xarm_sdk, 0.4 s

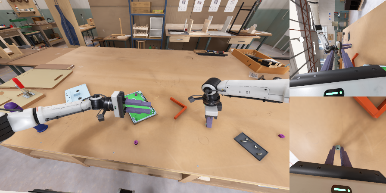R 501 -319 18, -9 -33 -94, 97 -26 0, 21. L 449 33 164, 0 -100 -1, -17 1 -99, 32. Base. Camera 152 11 516, 72 9 -68, 13 -99 0
right.set_servo_cartesian([501.1, -319.3, 18.3, -179.8, 19.9, 75.0])
right.set_gripper_position(139)
left.set_servo_cartesian([449.1, 33.3, 164.3, -90.4, -9.9, -180.0])
left.set_gripper_position(211)
base.move(0.0, 0.0, 0.0)

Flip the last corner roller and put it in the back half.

right.set_servo_cartesian([501.9, -319.8, 33.4, -179.9, 19.9, 75.0])
right.set_gripper_position(107)
